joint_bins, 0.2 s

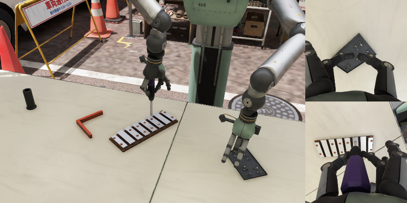R joints 109 25 -127 101 -66 15 15, 502 -185 169, -10 -10 -99, -84 55 3, 21, tips 0 -21 144, 23 77 145, 0 18 145, -23 78 145. L joints 74 25 -90 59 -75 -6 109, 621 196 49, -2 -6 -100, -97 24 0, 6, tips 0 12 128, 23 -103 129, 0 -11 131, -23 -101 131. Torso joints 772. Base. Camera 1496 111 808, -80 -24 -56, -29 96 1

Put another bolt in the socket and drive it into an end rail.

127 128 128 128 129 127 128 13 128 128 128 128 128 128 128 128 128 128 128 128 128 128 128 128 128 128 128 12 128 128 128 128 128 128 128 128 128 128 128 128 128 128 128 128
